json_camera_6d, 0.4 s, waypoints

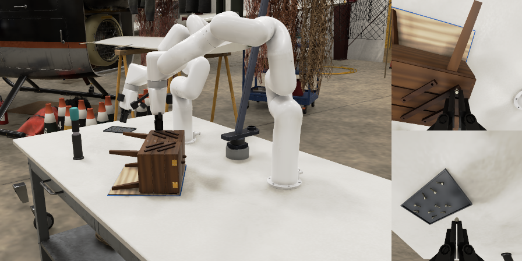R -371 -66 2274, -26 96 13, 55 26 -80, 2. L -146 -26 1743, 1 96 28, -20 -28 94, 6. Camera 635, -2 -96 -27
{"right": {"position": [-0.371, -0.066, 2.274], "rotation": [0.794, 0.137, 0.592, 0.549, 0.257, -0.795], "gripper": 0.002}, "left": {"position": [-0.146, -0.026, 1.743], "rotation": [-0.980, 0.068, -0.185, -0.197, -0.277, 0.941], "gripper": 0.006}}

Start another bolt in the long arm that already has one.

{"right": {"position": [-0.371, -0.066, 2.274], "rotation": [0.795, 0.138, 0.591, 0.548, 0.256, -0.796], "gripper": 0.000}, "left": {"position": [-0.146, -0.024, 1.741], "rotation": [-0.999, 0.021, -0.025, -0.030, -0.274, 0.961], "gripper": 0.021}}
